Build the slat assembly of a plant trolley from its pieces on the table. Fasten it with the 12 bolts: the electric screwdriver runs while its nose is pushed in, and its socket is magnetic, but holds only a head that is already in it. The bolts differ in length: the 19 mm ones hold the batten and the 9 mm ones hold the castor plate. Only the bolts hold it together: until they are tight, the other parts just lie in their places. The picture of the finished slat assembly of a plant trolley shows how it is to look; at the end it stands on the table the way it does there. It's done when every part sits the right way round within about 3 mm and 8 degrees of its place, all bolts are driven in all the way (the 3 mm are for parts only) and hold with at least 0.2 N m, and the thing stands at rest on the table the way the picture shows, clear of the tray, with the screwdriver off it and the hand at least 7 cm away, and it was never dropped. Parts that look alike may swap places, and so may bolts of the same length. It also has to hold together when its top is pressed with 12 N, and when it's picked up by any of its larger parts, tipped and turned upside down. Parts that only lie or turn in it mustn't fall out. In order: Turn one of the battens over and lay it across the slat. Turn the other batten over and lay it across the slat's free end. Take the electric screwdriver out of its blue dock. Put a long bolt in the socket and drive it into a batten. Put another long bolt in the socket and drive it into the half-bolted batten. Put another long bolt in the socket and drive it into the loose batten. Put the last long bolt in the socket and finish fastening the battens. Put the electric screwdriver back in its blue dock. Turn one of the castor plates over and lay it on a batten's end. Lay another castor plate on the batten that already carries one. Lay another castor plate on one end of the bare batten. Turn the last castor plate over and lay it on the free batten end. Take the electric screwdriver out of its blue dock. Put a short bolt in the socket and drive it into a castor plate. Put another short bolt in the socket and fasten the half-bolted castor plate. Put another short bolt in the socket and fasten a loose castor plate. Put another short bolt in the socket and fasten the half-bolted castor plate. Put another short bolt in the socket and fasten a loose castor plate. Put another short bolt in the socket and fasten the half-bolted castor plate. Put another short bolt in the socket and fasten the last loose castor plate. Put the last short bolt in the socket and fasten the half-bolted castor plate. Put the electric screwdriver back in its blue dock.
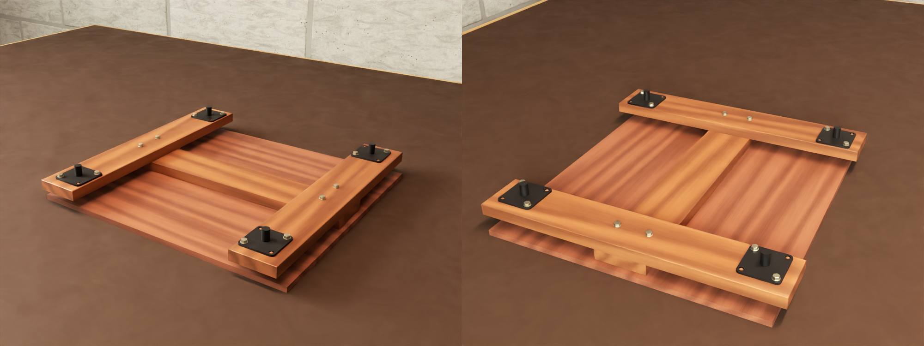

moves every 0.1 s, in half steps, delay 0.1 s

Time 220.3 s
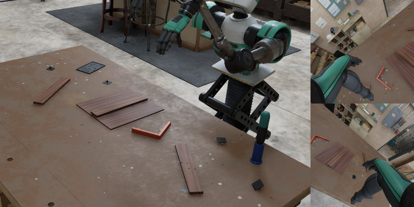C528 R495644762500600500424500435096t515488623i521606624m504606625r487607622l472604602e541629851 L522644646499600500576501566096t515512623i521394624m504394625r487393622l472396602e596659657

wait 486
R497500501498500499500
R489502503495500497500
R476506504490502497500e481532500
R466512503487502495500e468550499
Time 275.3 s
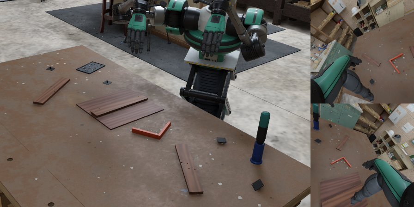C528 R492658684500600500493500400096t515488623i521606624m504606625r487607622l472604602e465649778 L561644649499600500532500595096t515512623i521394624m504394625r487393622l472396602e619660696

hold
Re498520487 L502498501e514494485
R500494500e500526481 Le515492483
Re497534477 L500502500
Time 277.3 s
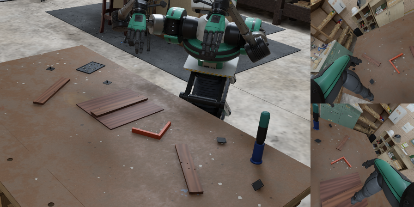C528 R492658684500600500493500400096t515488623i523605624m506606625r489547598l475556603e465657772 L561644649499600500532500595096t515512623i521394624m504394625r487393622l472396602e623658692

Rr500500490l501500481
Rr500500498l500502495
Rr500500498l501500498
Rr500500499
Rl500500498
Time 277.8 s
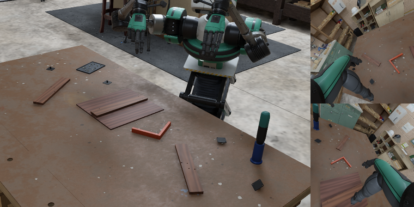C528 R492658684500600500493500400096t515488623i523606624m506606625r490540566l479539561e465657772 L561644649499600500532500595096t515512623i521394624m504394625r487393622l472396602e623658692

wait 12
R490504501500504500500
R469514505500514500500
R444528508500524500500
R423544512500532500500
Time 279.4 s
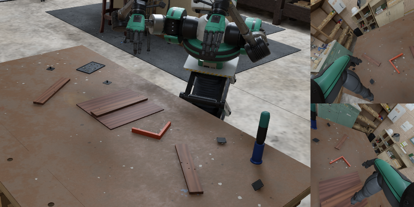C528 R491658684500600500491500400096t515488623i523606624m506606625r490540566l478539559e464658773 L561644649499600500532500595096t515512623i521394624m504394625r487393622l472396602e623658692

R410552509500538500500
R407552507500540500500
R407548507500540500500
R406548509500542500500
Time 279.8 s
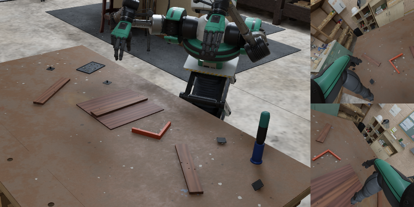C528 R472669686500600500464500407096t515488623i523606624m506606625r490540566l478539559e461662781 L561644649499600500532500595096t515512623i521394624m504394625r487393622l472396602e623658692

R405548511499542502500e495508525
R406552513499540502500
R408554517499540502500
R412558522502542501500
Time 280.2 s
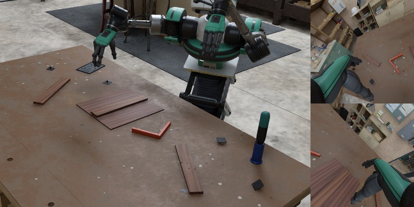C528 R452680688500600500438500422096t515488623i523606624m506606625r490540566l478539559e460665786 L561644649499600500532500595096t515512623i521394624m504394625r487393622l472396602e623658692

R414556527502542501500t500502501i500499501m500498500
R416554536500542500500
R418554544499540502500t500503501i500496501m500496500
R420554552499540502500t500509503i500494502m500494501r500500499
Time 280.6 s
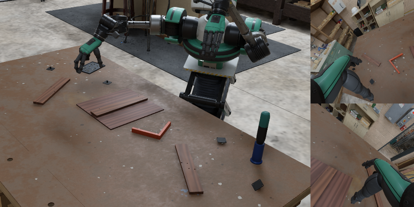C528 R435690692500600500420501441096t515489623i523605624m506605625r490540566l478539559e459667789 L561644649499600500532500595096t515512623i521394624m504394625r487393622l472396602e623658692

R423552554501540503500t500519504i500490502m500490501r500500497l501500498
R422550556500540500500t500531503i500486501m500485500e499502521
R424550557500540500500t501528501i500486500m500486499r500500497l501501497
R426548561500540500500t502534495i499483499m500483498r500500497
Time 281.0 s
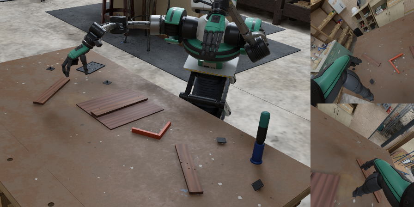C528 R416703704500600500405500470069t515508628i523591628m506593626r490540564l479539558e459669795 L561644649499600500532500595096t515512623i521394624m504394625r487393622l472396602e623658692

R429548564502540501500t501518495i500489499m500490499r500500497l501500498
R425546562502540501500t499483499i501497499m501499501r500501503l500500502
R426544561501538503500t498484501i501497499m500494501
R432546559499536502500t499483500i501503499m500499500l500500503
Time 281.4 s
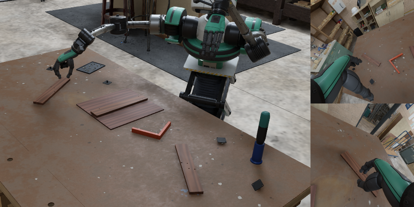C528 R400713717500600500400500499030t516532624i523575627m506579625r491540562l479540556e459671796 L561644649499600500532500595096t515512623i521394624m504394625r487393622l472396602e623658692

R442540554500534500500t500497499i500500499m500497500r500500502l500500502
R456532539500526500500t500493500i500507500m500505500
R473522521502516501500t500489500i500511500m500510500l500499501
R488510509t500486500i500514500m500514500
